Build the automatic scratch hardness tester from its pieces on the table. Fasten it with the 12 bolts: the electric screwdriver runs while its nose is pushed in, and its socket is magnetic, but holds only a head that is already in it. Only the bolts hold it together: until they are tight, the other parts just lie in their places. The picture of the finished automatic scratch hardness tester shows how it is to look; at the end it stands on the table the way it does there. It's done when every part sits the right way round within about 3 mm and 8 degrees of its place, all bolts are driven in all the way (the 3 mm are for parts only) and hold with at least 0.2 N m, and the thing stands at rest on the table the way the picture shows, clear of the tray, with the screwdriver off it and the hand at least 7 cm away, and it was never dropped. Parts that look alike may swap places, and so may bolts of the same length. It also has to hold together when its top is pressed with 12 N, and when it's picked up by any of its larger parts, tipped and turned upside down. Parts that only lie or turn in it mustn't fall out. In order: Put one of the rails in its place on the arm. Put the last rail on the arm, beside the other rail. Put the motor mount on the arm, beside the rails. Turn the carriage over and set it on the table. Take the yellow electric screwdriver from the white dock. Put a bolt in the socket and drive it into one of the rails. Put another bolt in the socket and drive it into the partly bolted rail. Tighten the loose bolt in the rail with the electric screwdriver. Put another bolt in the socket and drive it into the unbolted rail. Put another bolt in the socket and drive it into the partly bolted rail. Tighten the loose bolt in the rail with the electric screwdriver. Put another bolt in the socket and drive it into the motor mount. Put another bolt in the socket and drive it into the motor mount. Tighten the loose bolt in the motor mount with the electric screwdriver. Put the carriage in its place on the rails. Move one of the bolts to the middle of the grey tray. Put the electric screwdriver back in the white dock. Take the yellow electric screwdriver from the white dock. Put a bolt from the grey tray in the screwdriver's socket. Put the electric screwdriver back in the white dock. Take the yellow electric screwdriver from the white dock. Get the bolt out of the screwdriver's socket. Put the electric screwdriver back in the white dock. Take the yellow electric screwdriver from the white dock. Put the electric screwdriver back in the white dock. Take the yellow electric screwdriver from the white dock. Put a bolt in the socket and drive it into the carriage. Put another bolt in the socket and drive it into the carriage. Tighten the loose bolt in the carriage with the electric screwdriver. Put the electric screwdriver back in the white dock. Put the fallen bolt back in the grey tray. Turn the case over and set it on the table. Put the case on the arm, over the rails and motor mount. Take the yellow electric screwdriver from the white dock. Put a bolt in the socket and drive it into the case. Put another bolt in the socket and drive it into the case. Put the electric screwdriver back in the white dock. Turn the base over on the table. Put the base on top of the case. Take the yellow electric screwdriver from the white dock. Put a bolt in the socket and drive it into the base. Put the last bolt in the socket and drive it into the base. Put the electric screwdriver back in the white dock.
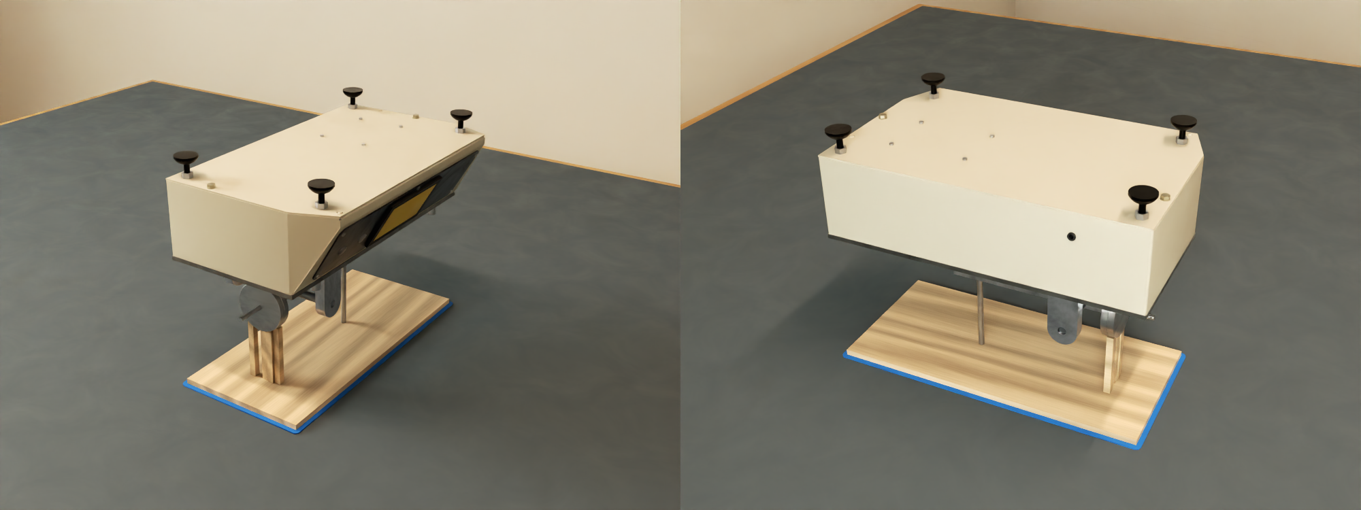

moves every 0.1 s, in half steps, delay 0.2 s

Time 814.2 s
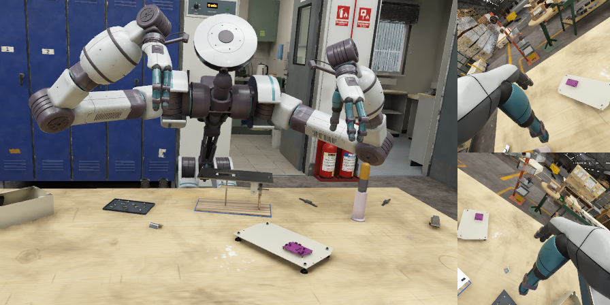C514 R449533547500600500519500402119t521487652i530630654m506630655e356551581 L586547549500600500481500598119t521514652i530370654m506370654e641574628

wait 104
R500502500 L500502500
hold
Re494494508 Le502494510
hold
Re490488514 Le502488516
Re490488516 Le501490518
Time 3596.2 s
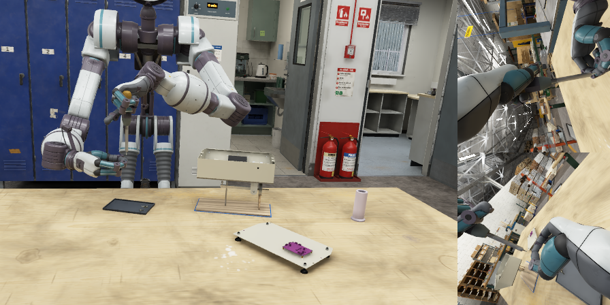C514 R420588570594501533532514406000t525550633i528564635m509555588e334588687 L429545556547542422582513556000t585382598i531455588m507451579e506555686

hold
hold
hold
hold
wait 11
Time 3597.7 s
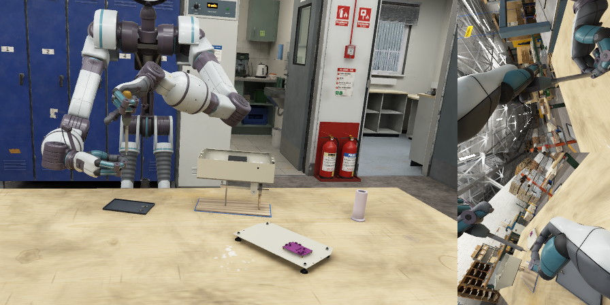C514 R420588570594501533532514406000t525550633i528564635m509555588e334588687 L429545556547542422582513556000t585382598i531455588m507451579e506555686

hold
hold
hold
hold
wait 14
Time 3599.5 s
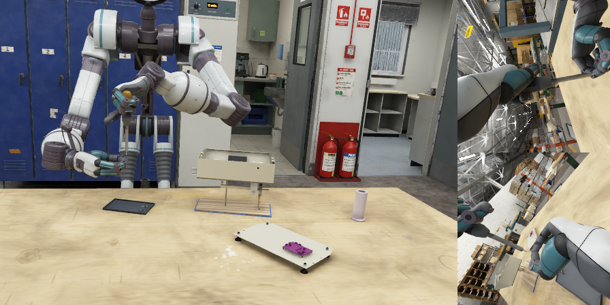C514 R420588570594501533532514406000t525550633i528564635m509555588e334588687 L429545556547542422582513556000t585382598i531455588m507451579e506555686

hold
R500500500500500502500i500499500 L502498502
R500502498499498504500t500500499i500502500m499500501 L513498506502496500500
R501504496497496508500t499497499i499505500m499500503 L530496512502490500500
R503508494493494515500t499496500i499506500m500499504 L555494520500482500500
R503512492490492523500m500500503 L574492527500476500500e526504523
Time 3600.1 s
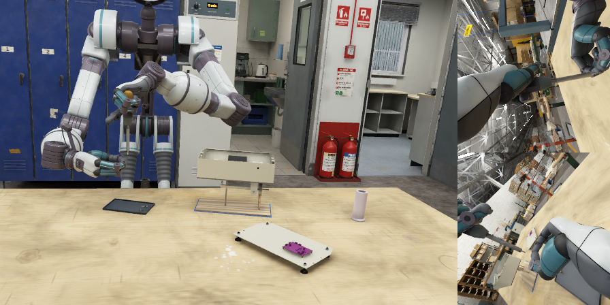C514 R420588569594503534533514407000t525550633i528565635m509555588e333588687 L431545557548542423581512557000t585382598i531455588m507451579e506555687

R504512489487488528500m500500502 L588490532502472500500
R505516485486484532500i500501500 L596488533502470500500
R509518483484484534500m500500501 L595492535502470500500
R509520485482484535500 L596492533500470500500
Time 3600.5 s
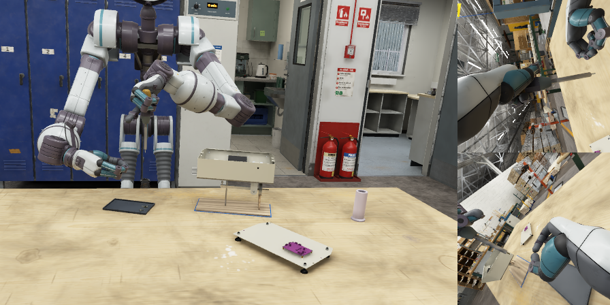C514 R421591568589522539537513408000t524546633i527570635m508554592e331583681 L448543563561542432570512570000t585382598i531456588m507451579e511556691

R508518487480484535500 L594488533500470500500
R510518488480484535500 L595486535500468500500e526496523
R512518488478484535500 L595488535500468500500
R510516488478484535500 L598488534502468500500
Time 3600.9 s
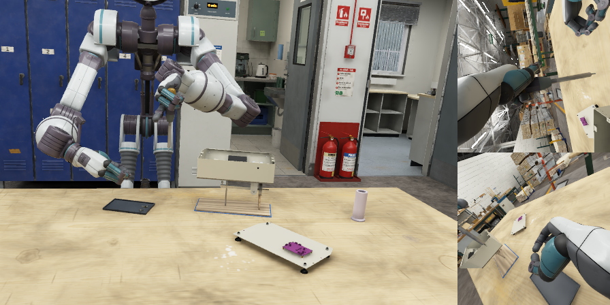C514 R422597565576548545545511412000t524546633i527570635m509554593e330575671 L469542571573542446554512583000t585382598i531456588m507451579e517557698

R510520490476484532500 L598496534502470500500
R510520490474484532500 L600498534502470500500e528494523
R510520488474484532500 L598498534500468500500
R510520488474484530500 L598494532500468500500m500497495
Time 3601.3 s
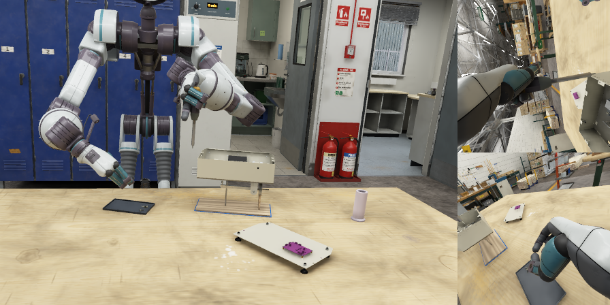C514 R423602562556571542553508416000t524546633i527570635m509554593e330569664 L490540579583542463535512593000t585382598i531456588m507451579e523557703

R512522490473484528500 L596498531502468500500e521492518
R512524492471484527500 L596502531502470500500
R512522492471484527500 L598502530500470500500
R512522492471484525500e500490490 L601502528500470500500e523490518
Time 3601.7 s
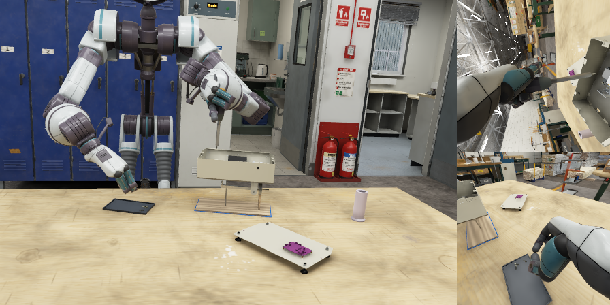C514 R425608559535588532561505421000t524546633i527570635m509554593e332564660 L511540586589542482514512598000t585382598i531456588m507451578e528555708

R512522492474482522500 L602500530500470500500
R509520494476482518500 L598500530500470500500
R509518497481482513500 L592504529500472500500i501500495
R507516497486484510500 L581504527500474500500e516488511
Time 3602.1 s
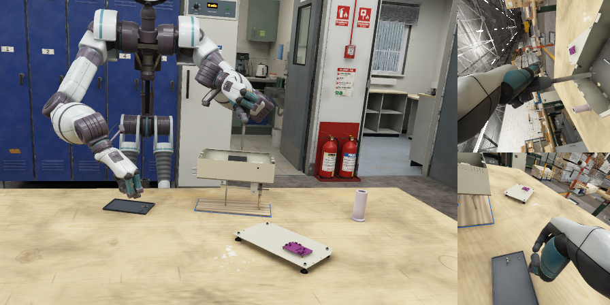C514 R426613557515597517571501429000t524546633i527570635m509554593e333562658 L533540593591541502493512599000t585382598i531456588m507451578e533553712

R505510497491488505500 L557504520500482500500
R502504498496492501500 L536502513502488500500m501497495
R500502500 L513502504
R500500500500498500500
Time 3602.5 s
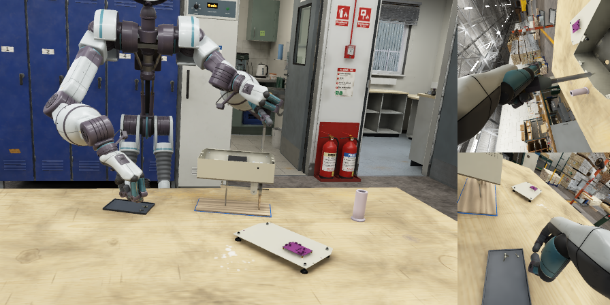C514 R427616556508599509578499437000t524546633i527570635m509554593e335561657 L548542599590541516477512597000t585382598i531456588m507451578e537551715

hold
L500498500498500502500
hold
hold
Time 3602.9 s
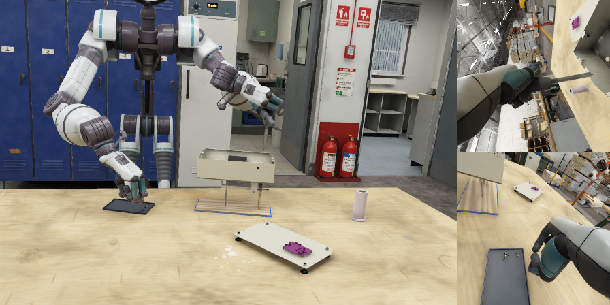C514 R427616556508599509578499438000t524546633i527570635m509554593e335561657 L549542599590541518476511596000t585382598i531456588m507452578e537551715

hold
hold
hold
hold
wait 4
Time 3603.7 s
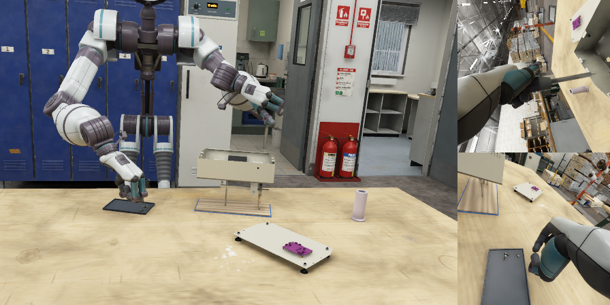C514 R427616556508599509578499438000t524546633i527570635m509554593e335561657 L549542599589541518476512596000t585382598i531456588m507452578e537551715

hold
hold
hold
hold
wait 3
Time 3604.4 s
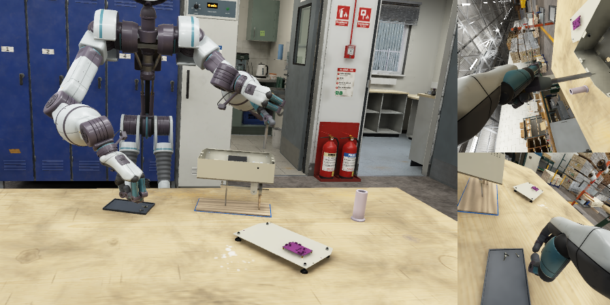C514 R427616556508599509578499438000t524546633i527570635m509554593e335561657 L549542599589541518476512596000t585382598i531456588m507452578e537551715

hold
hold
hold
hold
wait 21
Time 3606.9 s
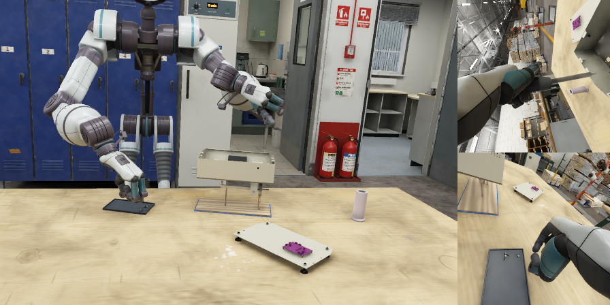C514 R427616556508599509578499438000t524546633i527570635m509554593e335561657 L549542599589541518476512596000t585382598i531456588m507452578e537551715

hold
hold
hold
hold
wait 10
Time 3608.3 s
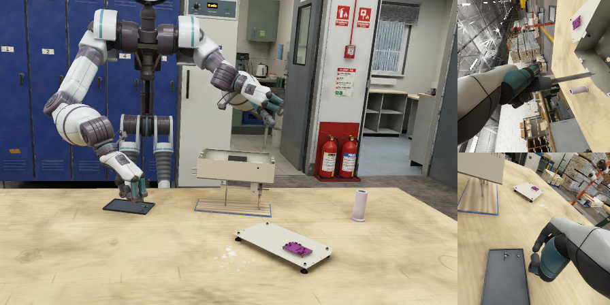C514 R427616556508599509578499438000t524546633i527570635m509554593e335561657 L549542599589541518476512596000t585382598i531456588m507452578e537551715

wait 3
L498502502
L498506502
L500516502
L500526500
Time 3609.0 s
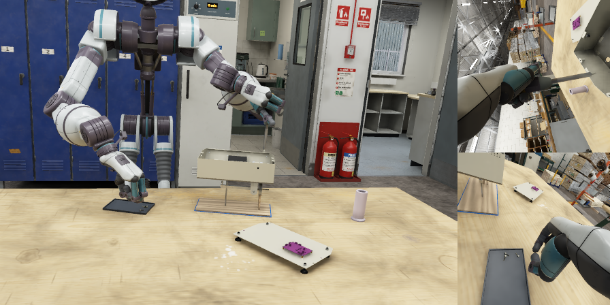C514 R427616556508599509578499438000t524546633i527570635m509554593e335561657 L549542600589541518476512596000t585382598i531456588m507452578e537551715

L500536500498500500500
L500544500
L500544500
L498540500
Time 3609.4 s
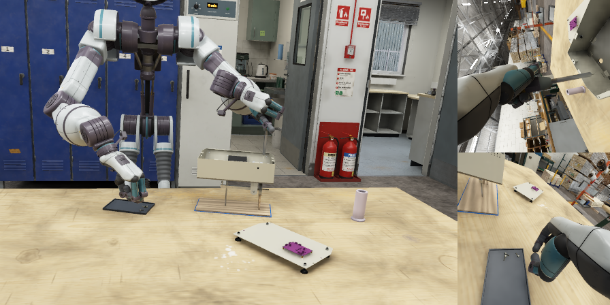C514 R427616556508599509578499438000t524546633i527570635m509554593e335561657 L549548600590541517476513596000t585382598i531456588m507452578e536553717

L498532500
L500524502
L500512502
hold
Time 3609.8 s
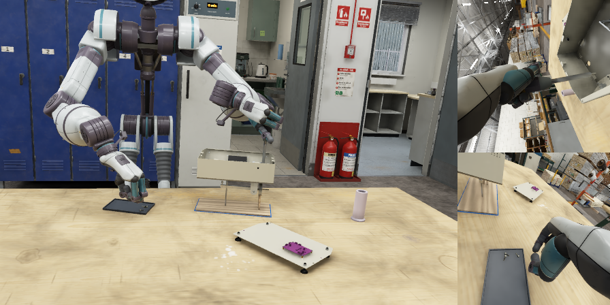C514 R427616556508599509578499438000t524546633i527570635m509554593e335561657 L549557599590541517476513596000t585382598i531456588m507452578e535557719

hold
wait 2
L500498500500500502500
hold
hold
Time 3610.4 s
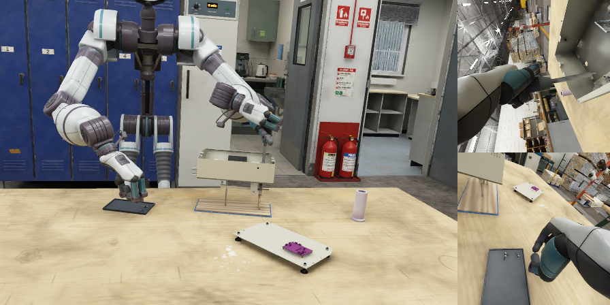C514 R427616556508599509578499438000t524546633i527570635m509554593e335561657 L549558600590541517476513596000t585382598i531456588m507452578e534557719

hold
hold
hold
hold
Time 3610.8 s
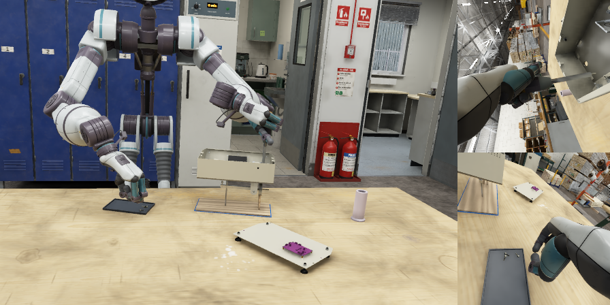C514 R427616556508599509578499438000t524546633i527570635m509554593e335561657 L549558599590541517476513596000t585382598i531456588m507452578e534557719

hold
hold
hold
hold
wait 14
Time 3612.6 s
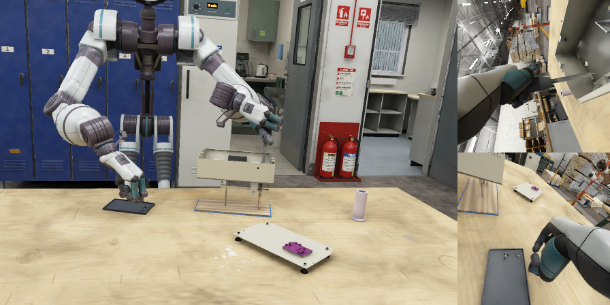C514 R427616556508599509578499438000t524546633i527570635m509554593e335561657 L549558599590541517476513596000t585382598i531456588m507452578e534557719

hold
hold
hold
hold
hold
hold
hold
hold
hold
hold
Lm500497495
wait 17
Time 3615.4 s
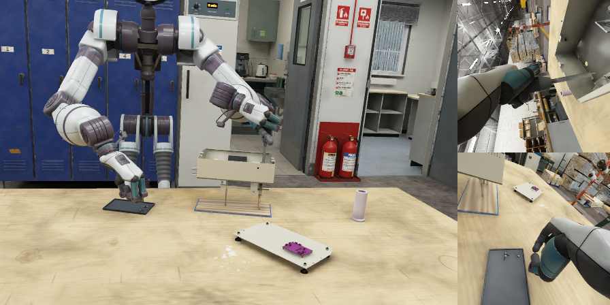C514 R427616556508599509578499438000t524546633i527570635m509554593e335561657 L549558599590541517476513596000t585382598i531456588m507452578e534557719

hold
hold
hold
hold
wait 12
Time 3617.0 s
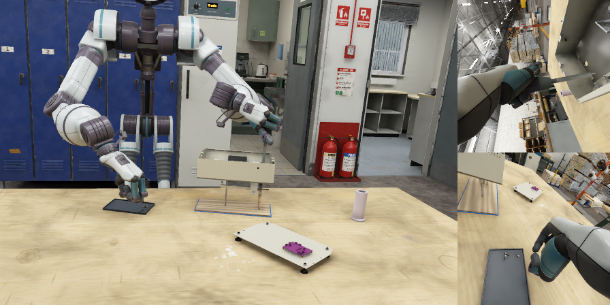C514 R427616556508599509578499438000t524546633i527570635m509554593e335561657 L549558599590541517476513596000t585382598i531456588m507452578e534557719

hold
hold
hold
hold
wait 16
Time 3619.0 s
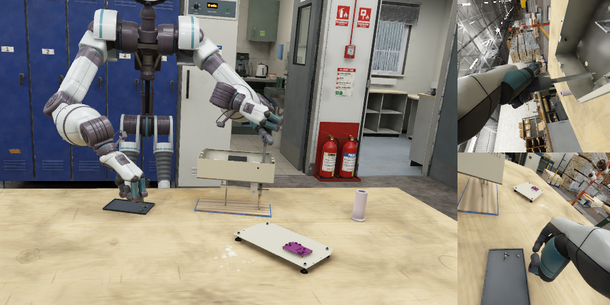C514 R427616556508599509578499438000t524546633i527570635m509554593e335561657 L549558599590541517476513596000t585382598i531456588m507452578e534557719

hold
hold
hold
hold
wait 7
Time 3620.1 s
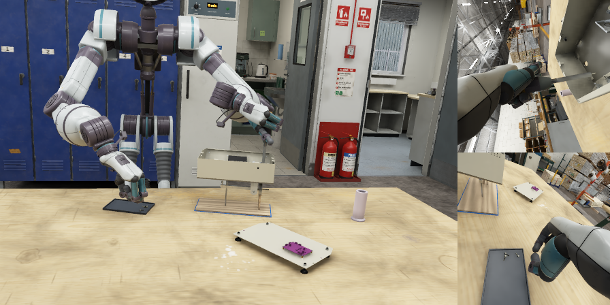C514 R427616556508599509578499438000t524546633i527570635m509554593e335561657 L549558599590541517476513596000t585382598i531456588m507452578e534557719

hold
hold
hold
hold
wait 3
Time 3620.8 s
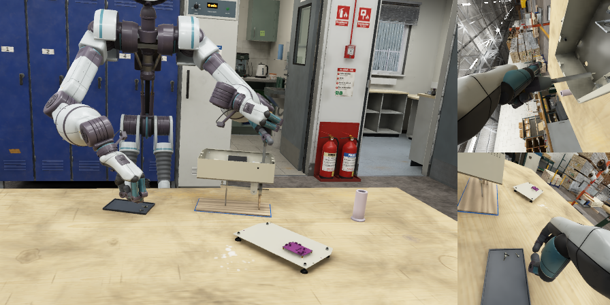C514 R427616556508599509578499438000t524546633i527570635m509554593e335561657 L549558599590541517476513596000t585382598i531456588m507452578e534557719

hold
hold
hold
hold
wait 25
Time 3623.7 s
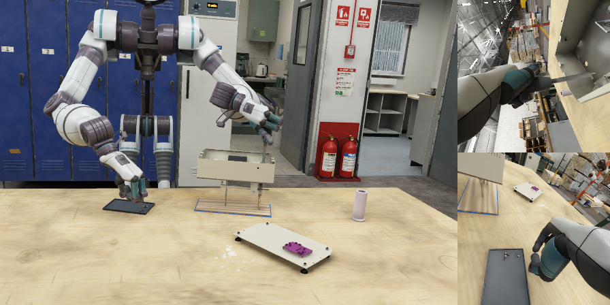C514 R427616556508599509578499438000t524546633i527570635m509554593e335561657 L549558599590541517476513596000t585382598i531456588m507452578e534557719

hold
hold
hold
hold
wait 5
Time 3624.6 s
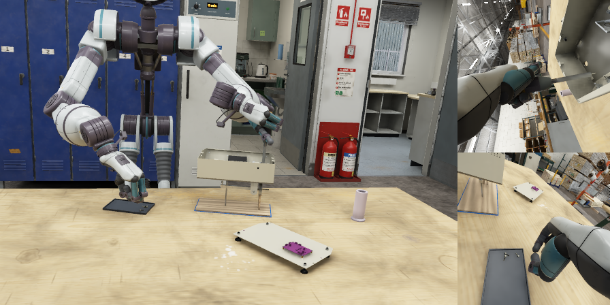C514 R427616556508599509578499438000t524546633i527570635m509554593e335561657 L549558599590541517476513596000t585382598i531456588m507452578e534557719

hold
hold
hold
hold
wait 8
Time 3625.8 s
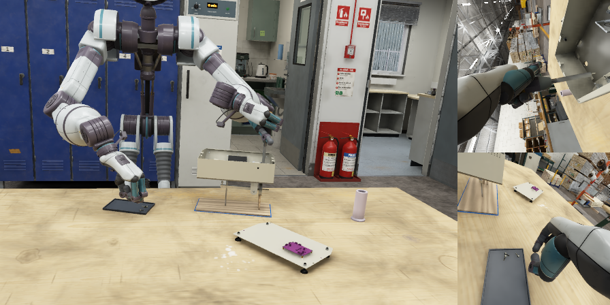C514 R427616556508599509578499438000t524546633i527570635m509554593e335561657 L549558599590541517476513596000t585382598i531456588m507452578e534557719

hold
hold
hold
hold
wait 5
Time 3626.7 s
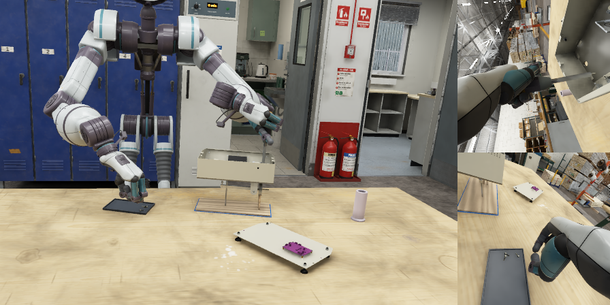C514 R427616556508599509578499438000t524546633i527570635m509554593e335561657 L549558599590541517476513596000t585382598i531456588m507452578e534557719

hold
hold
hold
hold
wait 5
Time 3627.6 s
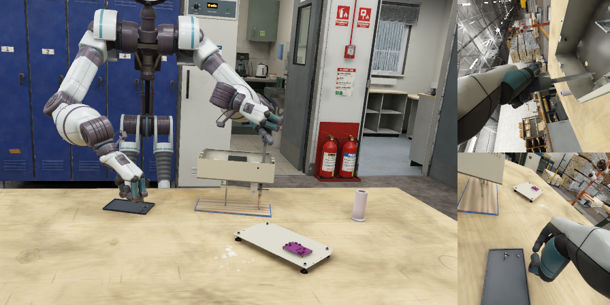C514 R427616556508599509578499438000t524546633i527570635m509554593e335561657 L549558599590541517476513596000t585382598i531456588m507452578e534557719

hold
L500502500
L500506500
L500510502
L500512502
L500512502
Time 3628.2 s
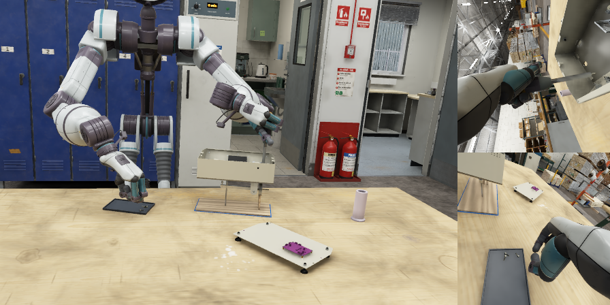C514 R427616556508599509578499438000t524546633i527570635m509554593e335561657 L549558599590541517476513596000t585382598i531456588m507452578e534557720

L498510500e504498503
L498506500
L500504500
hold
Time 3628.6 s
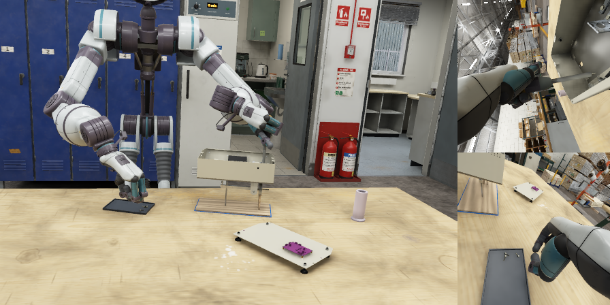C514 R427616556508599509578499438000t524546633i527570635m509554593e335561657 L549561600590541517476513596000t585382598i531456588m507452578e534558720

L500506500
L500506498
Lm500497495
hold
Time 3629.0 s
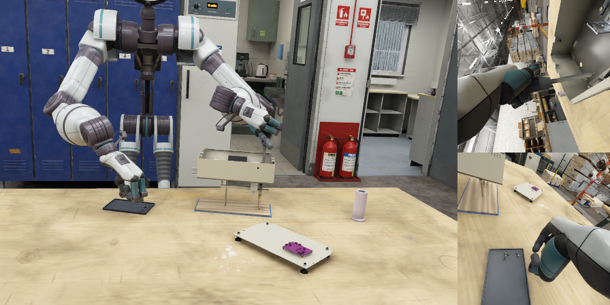C514 R427616556508599509578499438000t524546633i527570635m509554593e335561657 L549561600589542517475513596000t585382598i531456588m507452578e534558720

hold
hold
hold
hold
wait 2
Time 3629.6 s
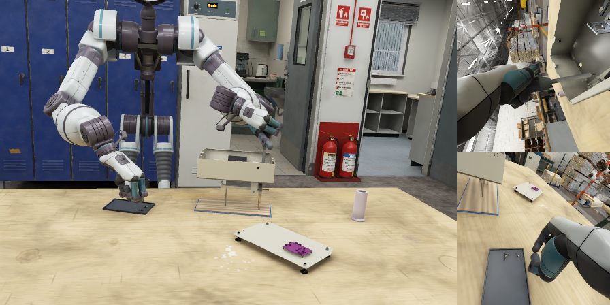C514 R427616556508599509578499438000t524546633i527570635m509554593e335561657 L549562600589542517475513596000t585382598i531456588m507452578e534558720

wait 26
L500502500
L500500500
L500498500
L500496500
L499494504
L499492508
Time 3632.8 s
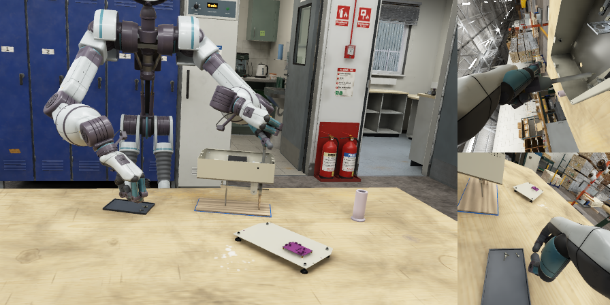C514 R427616556508599509578499438000t524546633i527570635m509554593e335561657 L549561600589542517475513596000t585382598i531456588m507452578e534558720

L500494512
L500498512502500502500
L500502510
hold
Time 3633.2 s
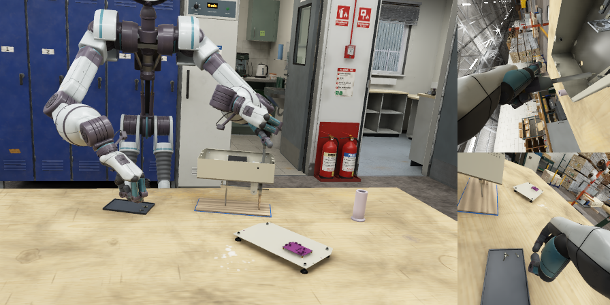C514 R427616556508599509578499438000t524546633i527570635m509554593e335561657 L549560601590541517476513596000t585382598i531456588m507452578e535558721

L500502502
hold
hold
hold
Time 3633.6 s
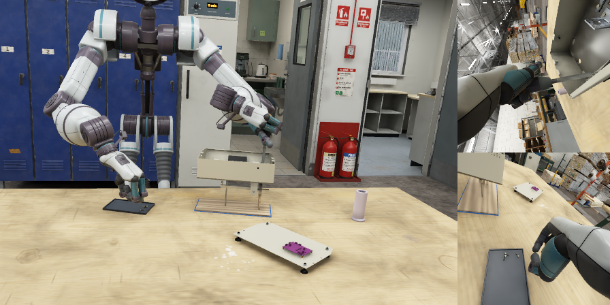C514 R427616556508599509578499438000t524546633i527570635m509554593e335561657 L549561602589541518476512596000t585382598i531456588m507452578e536558722

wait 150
L498500500
hold
hold
L500500500
hold
L500500498
hold
L500500500
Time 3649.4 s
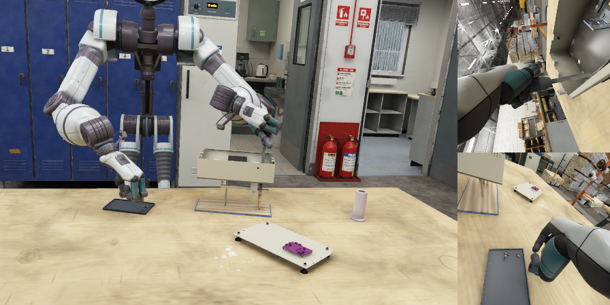C514 R427616556508599509578499438000t524546633i527570635m509554593e335561657 L549561602589542518476512596000t585382598i531456588m507452578e536558722

L500500502
L499500504
L498500502
hold
L500500498
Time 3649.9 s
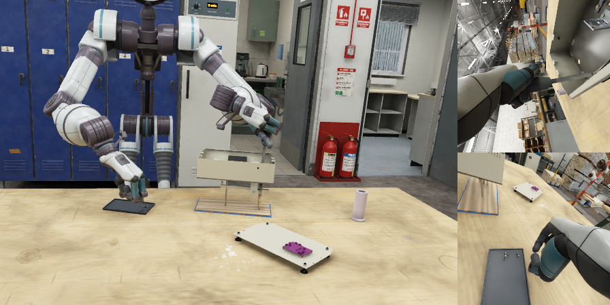C514 R427616556508599509578499438000t524546633i527570635m509554593e335561657 L549561602589542518476512596000t585382598i531456588m507452578e536558722

L502500498
L502500500
L501500504
hold
